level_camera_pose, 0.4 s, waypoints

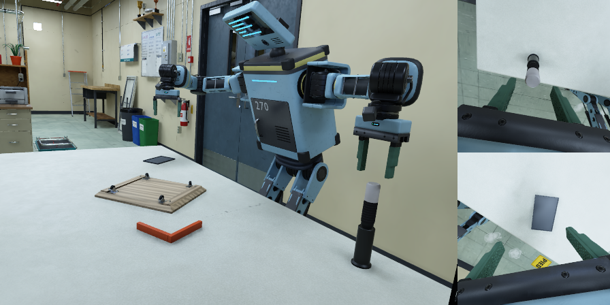R -300 169 1678, 0 100 0, -99 0 12, 110. L 354 176 755, 0 100 1, -55 0 84, 62. Base. Camera 419, 1 20 98, 100 -6 0
R425542669500600500401500512110 L589544439500600501445500584062 B500500500

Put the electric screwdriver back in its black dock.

done
